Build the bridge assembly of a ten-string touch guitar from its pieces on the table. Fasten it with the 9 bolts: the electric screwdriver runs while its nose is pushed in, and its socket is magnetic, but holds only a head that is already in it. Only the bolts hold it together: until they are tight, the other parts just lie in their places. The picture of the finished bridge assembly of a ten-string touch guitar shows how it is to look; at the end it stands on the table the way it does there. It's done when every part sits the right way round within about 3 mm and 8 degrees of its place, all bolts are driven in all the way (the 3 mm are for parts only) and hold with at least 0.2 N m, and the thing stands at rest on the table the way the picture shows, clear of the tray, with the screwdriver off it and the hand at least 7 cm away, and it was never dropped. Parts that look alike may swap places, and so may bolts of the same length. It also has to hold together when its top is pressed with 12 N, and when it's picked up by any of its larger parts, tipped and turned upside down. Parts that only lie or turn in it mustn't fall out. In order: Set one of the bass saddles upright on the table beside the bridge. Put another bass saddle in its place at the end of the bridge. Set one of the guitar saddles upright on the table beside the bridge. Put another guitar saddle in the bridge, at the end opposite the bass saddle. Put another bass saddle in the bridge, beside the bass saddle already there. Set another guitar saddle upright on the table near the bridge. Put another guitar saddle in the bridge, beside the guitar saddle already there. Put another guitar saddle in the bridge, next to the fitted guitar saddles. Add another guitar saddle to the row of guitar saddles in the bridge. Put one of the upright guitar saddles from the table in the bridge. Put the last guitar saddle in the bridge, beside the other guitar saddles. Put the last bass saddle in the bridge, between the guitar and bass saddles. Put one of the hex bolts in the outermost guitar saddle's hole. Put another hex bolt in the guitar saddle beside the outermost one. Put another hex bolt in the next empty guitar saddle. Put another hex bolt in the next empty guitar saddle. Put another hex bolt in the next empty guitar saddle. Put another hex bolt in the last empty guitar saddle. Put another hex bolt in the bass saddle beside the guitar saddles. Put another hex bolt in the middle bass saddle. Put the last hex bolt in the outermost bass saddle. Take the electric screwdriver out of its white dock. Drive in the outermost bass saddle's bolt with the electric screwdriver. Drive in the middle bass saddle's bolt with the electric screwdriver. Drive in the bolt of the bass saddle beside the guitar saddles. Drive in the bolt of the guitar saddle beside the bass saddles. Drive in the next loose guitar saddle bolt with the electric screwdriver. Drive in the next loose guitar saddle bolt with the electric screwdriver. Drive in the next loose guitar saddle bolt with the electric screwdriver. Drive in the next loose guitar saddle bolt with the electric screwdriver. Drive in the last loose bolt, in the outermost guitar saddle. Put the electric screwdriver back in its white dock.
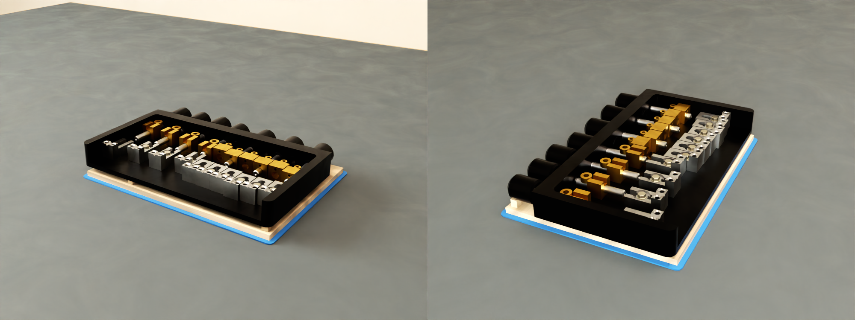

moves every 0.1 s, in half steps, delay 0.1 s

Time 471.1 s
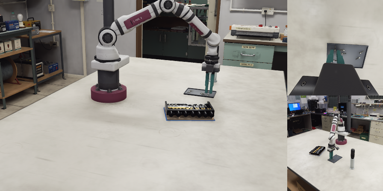C520 R582632630497600492407501537010

R502516501
hold
hold
R501500498
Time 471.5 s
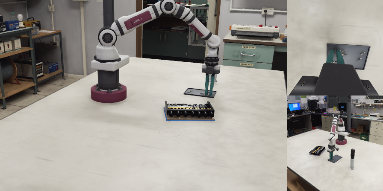C520 R583634630497600492407500537010

hold
R500500500
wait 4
R500500500500500500490
hold
